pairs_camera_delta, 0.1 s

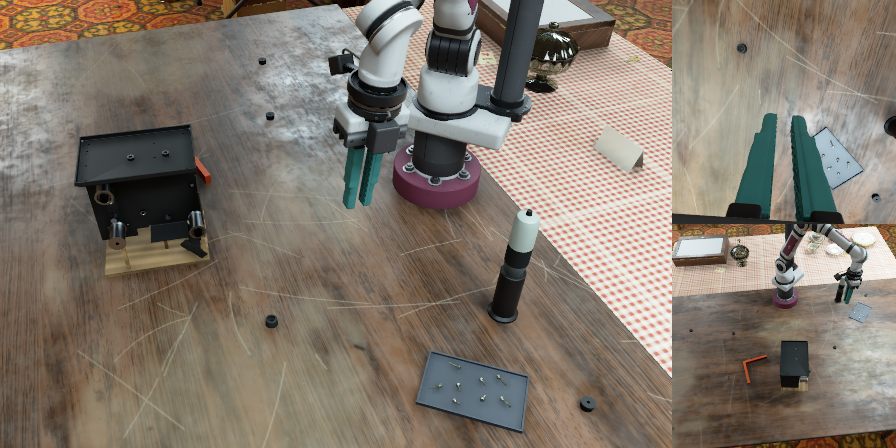R 28 -36 855, -12 74 66, 90 -20 38, 12. Camera 795, 1 -75 -66

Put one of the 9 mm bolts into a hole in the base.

position x=+46 y=+30 z=-9 rotation rx=-2.0 ry=-0.2 rz=-2.8
